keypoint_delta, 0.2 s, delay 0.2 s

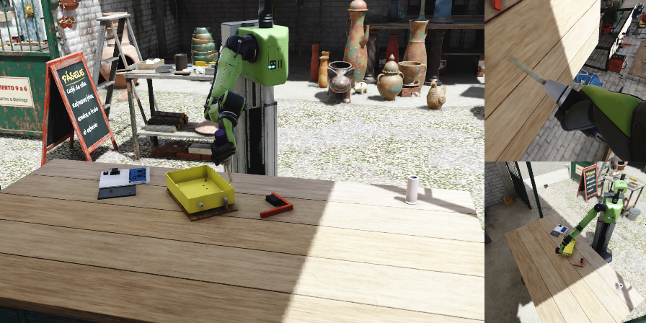R -124 559 1448, -76 46 -46, 64 37 -68, 0, tips 36 65 102, 20 35 72, 5 34 71, -9 30 66. Base. Camera 1590, -1 37 93, 100 3 0

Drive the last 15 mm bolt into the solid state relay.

R521500512507494482509493483t497506497i502508484m500511485r499514487 B500500500
